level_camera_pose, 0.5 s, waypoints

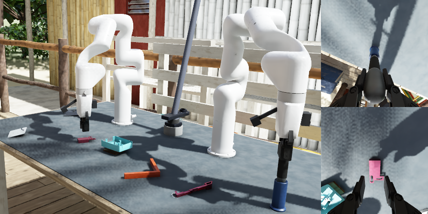R -341 436 1459, 0 100 0, -41 0 91, 42. L 383 326 908, 1 100 1, 20 -1 98, 35. Camera 518, 1 22 97, 100 -4 0
R415609615500600500459500591042 L596581477501600501520499598035

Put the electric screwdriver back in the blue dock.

R415609615500600499459501591042 L596582477501600501520499598056
